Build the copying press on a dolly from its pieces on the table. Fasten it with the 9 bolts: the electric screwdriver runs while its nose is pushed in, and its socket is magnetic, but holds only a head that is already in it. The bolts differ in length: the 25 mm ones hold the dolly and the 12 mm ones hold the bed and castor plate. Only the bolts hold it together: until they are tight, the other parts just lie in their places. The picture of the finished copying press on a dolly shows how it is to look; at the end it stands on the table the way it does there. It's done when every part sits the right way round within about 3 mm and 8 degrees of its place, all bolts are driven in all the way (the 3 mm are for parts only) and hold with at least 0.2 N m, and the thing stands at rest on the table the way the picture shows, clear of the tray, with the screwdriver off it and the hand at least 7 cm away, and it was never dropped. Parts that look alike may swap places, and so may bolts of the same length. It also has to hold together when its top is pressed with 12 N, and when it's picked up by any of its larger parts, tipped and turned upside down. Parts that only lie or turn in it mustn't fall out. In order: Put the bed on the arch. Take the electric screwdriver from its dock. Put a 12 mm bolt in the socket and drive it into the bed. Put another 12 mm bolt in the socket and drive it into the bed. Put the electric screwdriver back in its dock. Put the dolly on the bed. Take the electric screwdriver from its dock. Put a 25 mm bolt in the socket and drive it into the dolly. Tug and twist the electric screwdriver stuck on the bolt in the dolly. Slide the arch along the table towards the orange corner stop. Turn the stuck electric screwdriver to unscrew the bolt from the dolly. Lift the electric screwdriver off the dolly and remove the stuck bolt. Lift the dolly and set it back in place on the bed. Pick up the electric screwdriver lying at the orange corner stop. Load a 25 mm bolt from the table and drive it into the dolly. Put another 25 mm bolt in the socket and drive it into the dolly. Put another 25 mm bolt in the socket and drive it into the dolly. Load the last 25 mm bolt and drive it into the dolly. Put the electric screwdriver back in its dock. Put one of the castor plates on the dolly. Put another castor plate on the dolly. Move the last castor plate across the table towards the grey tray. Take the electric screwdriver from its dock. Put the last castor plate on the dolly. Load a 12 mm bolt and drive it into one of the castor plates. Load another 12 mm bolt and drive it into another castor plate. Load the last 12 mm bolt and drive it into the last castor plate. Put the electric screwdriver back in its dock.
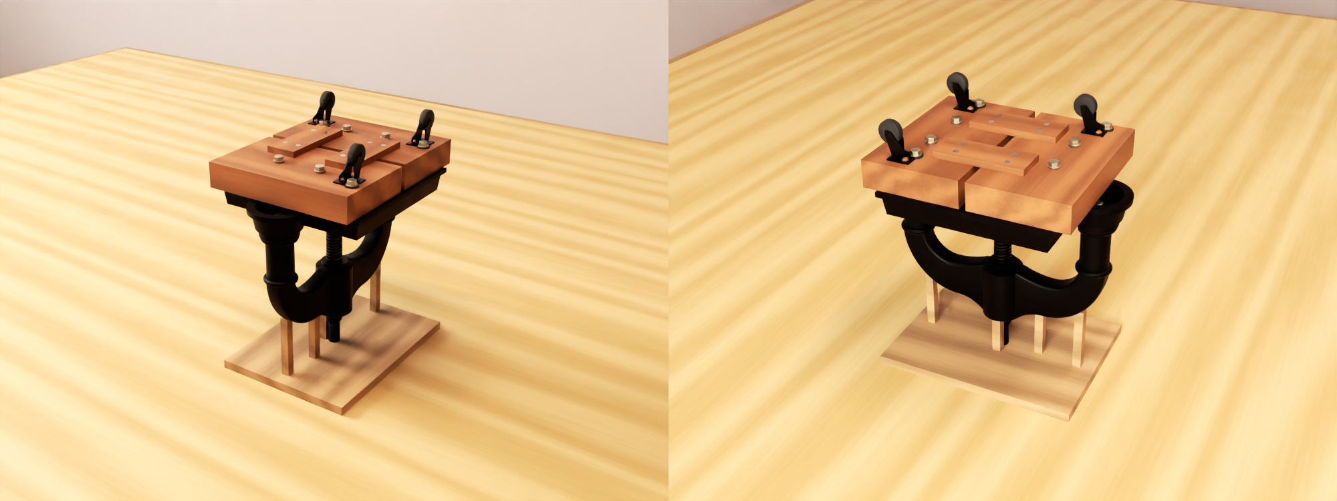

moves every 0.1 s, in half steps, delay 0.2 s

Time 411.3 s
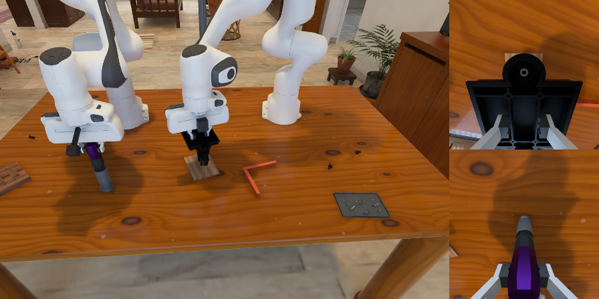C539 R403623404500600500400500493032e393498494 L481629431500600500593500537033e551505492

hold
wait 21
L500498500
L500502500
L500504500
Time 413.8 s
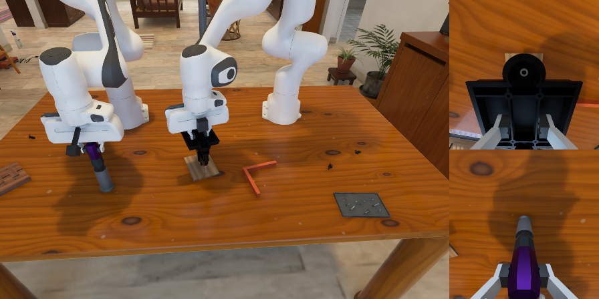C539 R403623404500600500400500493032e393498494 L481629431500600500593500537033e550505492

L500506500
L501506501
L503506500
hold
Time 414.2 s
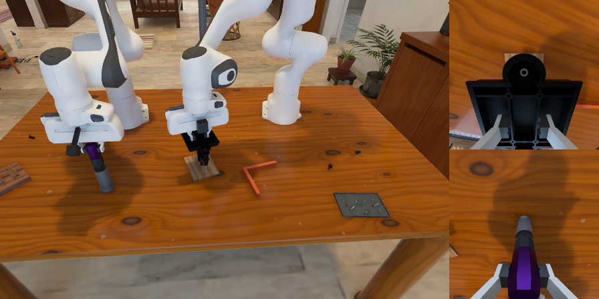C539 R403623404500600500400500493032e393498494 L481631431500600500593500537033e550506490

L501502499
L500502500
L500502500
L500504500
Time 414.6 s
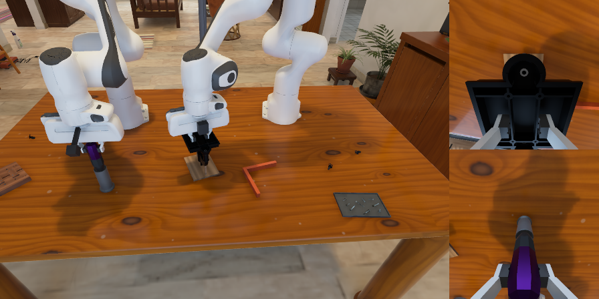C539 R403623404500600500400500493032e393498494 L481631431500600500593500537033e550506490

hold
L500506500
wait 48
R500498500 L500508500500500500514
R500494500 L500504500500500500509
R500484500 L500502500
R501470499
R500452497
R499438499
R501426499500498500500 L500498500
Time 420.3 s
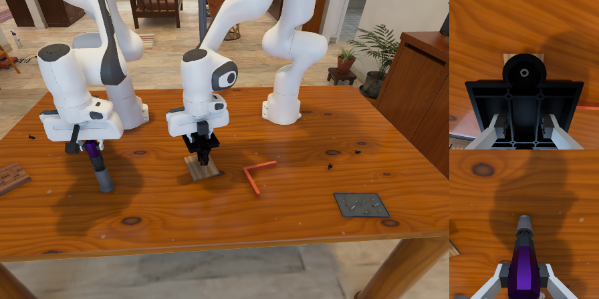C539 R403620404500600500400500493032e393498497 L481632431500600500593500537042e550506490

R506420500500496500500 L500494500
R514418503500494500500 L504488499
R530420504500490500500 L517482494501502501500
R545426505501484501500 L532478487503502500491
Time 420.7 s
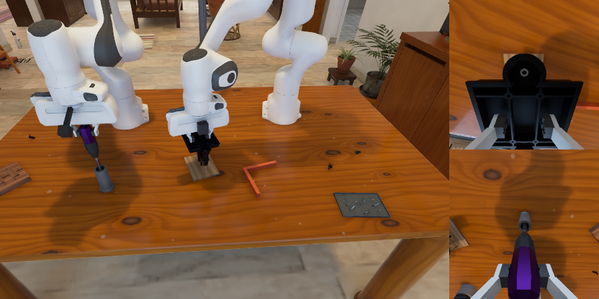C539 R404605404500600500400500491032e392497508 L481631431500600500593500537042e550506490

R562434508501478501500 L549478481503504500500
R576442511500474500500 L565482474503506500491
R588450511500472500500 L580488464506506500491
R593456514500472500500 L589496458506506500491
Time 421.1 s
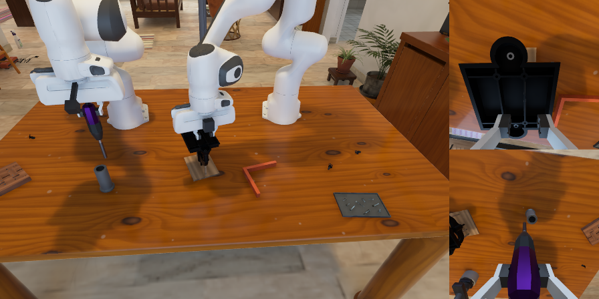C539 R413590405500600500402500480032e391498516 L488627429499600501594500535033e553504494

R598464515500472500500 L592504458506508500491
R598466515500472500500 L592508461504508499491
R598470515501472499500 L595510461504506499494
R596468514500472497500 L593512463506506500500
